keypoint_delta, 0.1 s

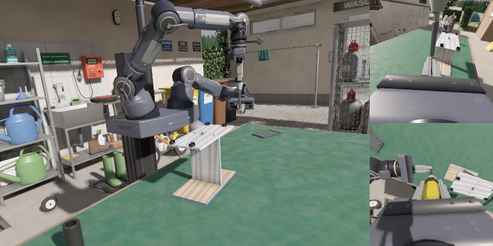R 231 61 1055, 0 100 0, -16 0 -99, 33. L 234 209 1065, -29 19 -94, -95 0 30, 2. Base. Camera 436, -2 23 97, 100 7 0

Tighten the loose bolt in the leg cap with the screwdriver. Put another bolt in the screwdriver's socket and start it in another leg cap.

R501500500488501468511501532 L500500500505499498496499501
